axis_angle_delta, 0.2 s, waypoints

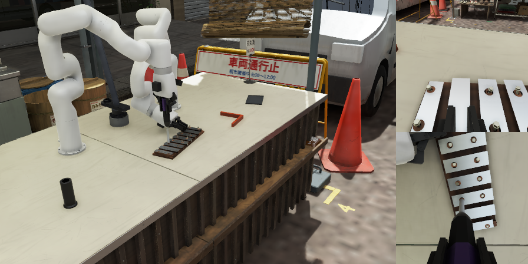R 410 -59 200, 0 0 -100, 100 1 0, 28. L 359 91 41, 90 24 -37, 26 -97 0, 13. Camera 1492 -1143 757, -58 70 -41, 78 63 -3

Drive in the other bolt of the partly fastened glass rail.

right position: -0.1 0.0 -0.5; gripper: 0.0
left position: -0.1 0.1 -0.8; rotation: -0.20 0.94 -0.26 1.1; gripper: 1.3
